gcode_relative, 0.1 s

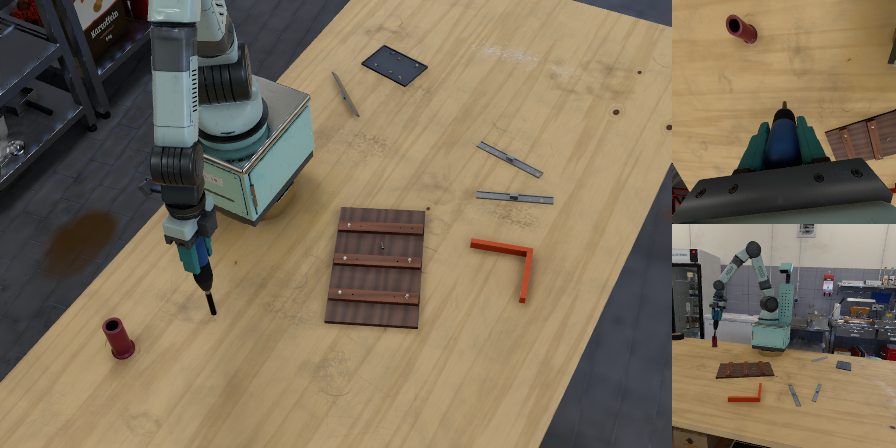R 161 -359 261, 3 -10 -99, -15 98 -11, 36. Camera 917 -1001 1465, -37 53 -77, 86 51 -6

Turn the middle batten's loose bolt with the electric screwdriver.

G91 G1 X-18.0 Y-15.3 Z2.2 A0.4 B0.5 C-0.5 S0.0
